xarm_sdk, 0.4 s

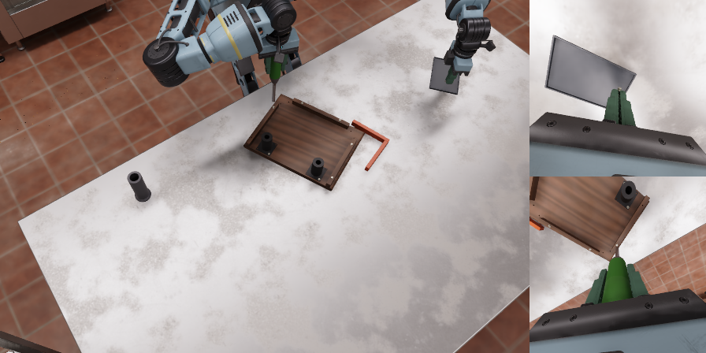R 364 -225 978, -4 0 -100, -33 -95 1, 33. L 607 327 803, 4 -1 -100, 78 -63 4, 2. Base. Camera 1085 -767 1961, -39 28 -88, 57 82 1
right.set_servo_cartesian([364.5, -225.1, 978.1, 179.5, 2.0, -19.1])
right.set_gripper_position(255)
left.set_servo_cartesian([607.2, 326.7, 802.8, 177.8, -1.2, 51.1])
left.set_gripper_position(13)
base.move(0.0, 0.0, 0.0)

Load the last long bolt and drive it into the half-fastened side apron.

right.set_servo_cartesian([364.2, -225.0, 979.1, 179.6, 2.0, -19.2])
right.set_gripper_position(0)
left.set_servo_cartesian([584.2, 262.9, 818.2, 160.1, -11.1, 32.2])
left.set_gripper_position(1)
